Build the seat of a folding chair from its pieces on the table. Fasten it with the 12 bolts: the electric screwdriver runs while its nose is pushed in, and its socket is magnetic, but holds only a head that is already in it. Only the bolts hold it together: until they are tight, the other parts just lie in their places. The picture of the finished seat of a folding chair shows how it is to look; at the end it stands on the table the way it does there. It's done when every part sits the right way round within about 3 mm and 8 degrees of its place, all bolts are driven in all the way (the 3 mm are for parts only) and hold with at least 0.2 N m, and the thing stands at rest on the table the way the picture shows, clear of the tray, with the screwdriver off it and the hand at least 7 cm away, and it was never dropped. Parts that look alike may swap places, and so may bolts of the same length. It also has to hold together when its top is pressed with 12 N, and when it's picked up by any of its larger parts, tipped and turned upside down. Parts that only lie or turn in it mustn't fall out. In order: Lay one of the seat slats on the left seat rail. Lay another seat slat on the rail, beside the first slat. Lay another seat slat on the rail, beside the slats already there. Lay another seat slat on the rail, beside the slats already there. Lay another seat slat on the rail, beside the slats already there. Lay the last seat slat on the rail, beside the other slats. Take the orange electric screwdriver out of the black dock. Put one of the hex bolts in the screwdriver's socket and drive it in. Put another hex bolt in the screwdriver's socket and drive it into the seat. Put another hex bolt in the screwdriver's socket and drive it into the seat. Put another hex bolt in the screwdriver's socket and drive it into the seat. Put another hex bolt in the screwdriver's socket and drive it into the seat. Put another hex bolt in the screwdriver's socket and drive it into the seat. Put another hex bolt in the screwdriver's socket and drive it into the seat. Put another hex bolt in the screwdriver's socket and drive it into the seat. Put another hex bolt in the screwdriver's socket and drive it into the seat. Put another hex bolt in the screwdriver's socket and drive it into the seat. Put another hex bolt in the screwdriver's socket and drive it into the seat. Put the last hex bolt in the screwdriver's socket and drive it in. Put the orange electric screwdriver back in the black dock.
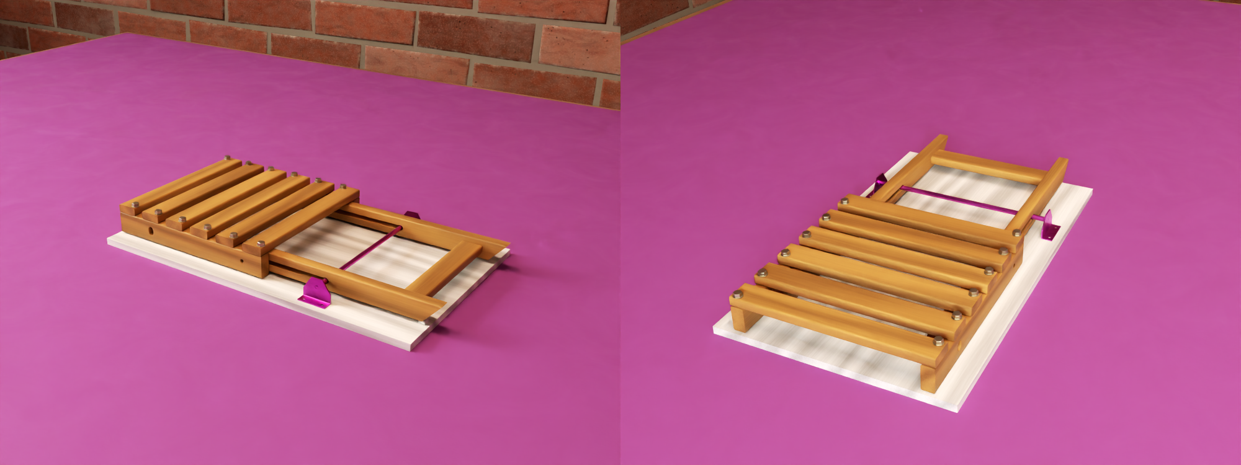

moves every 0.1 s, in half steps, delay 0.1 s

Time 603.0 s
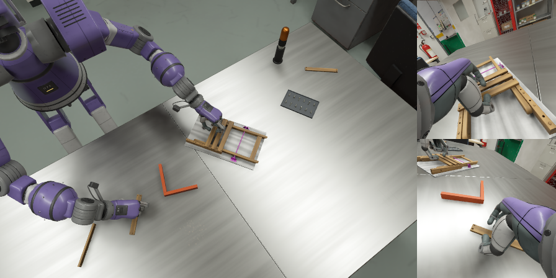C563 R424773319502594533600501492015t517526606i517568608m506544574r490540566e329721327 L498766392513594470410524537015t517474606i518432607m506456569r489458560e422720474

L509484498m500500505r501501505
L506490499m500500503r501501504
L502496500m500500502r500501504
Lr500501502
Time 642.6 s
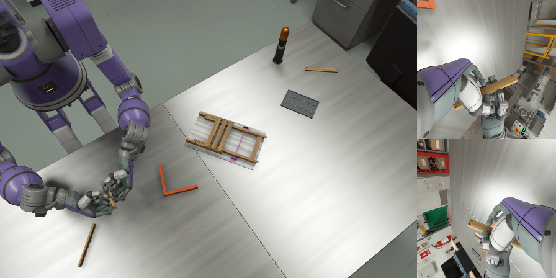C563 R418726311592488537528587458006t518533606i519562607m506545563r490543556e307733345 L411729313437483424474412541011t517472605i518434606m506456570r490460562e412738429

Lt500498500i500502500m500500497r500499497
Lt500498500m500500497
Lt500498500i500502500r500499499
Lr500499499
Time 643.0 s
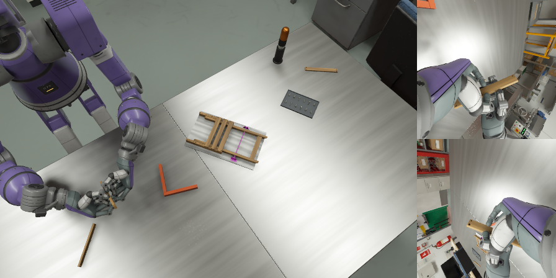C563 R418726311592488537528587458006t518533606i519562608m506545563r490543556e307733345 L411729313437483424474412541008t517470605i518436606m506456566r490459559e412738429

Lt500498500i500502500
Li500502500
Lt500498500
Lt501497500i500502500
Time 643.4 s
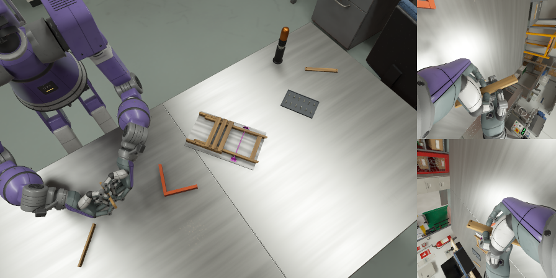C563 R418726311592488537528587458006t518533606i519562608m506545563r490543556e307733345 L411729313437483424474412541006t517468606i518438607m506456566r490458558e412738429

Lt501497499
Li501503499
hold
Lt500497499
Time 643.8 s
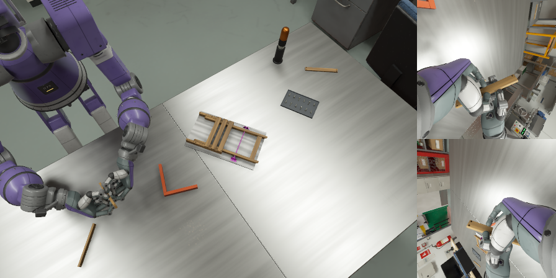C563 R418726311592488537528586458006t518533606i519562608m506545563r490543556e307733345 L411729313437483424474412541006t517468606i518438607m506456566r490458558e412738429

Li500503499
hold
hold
hold
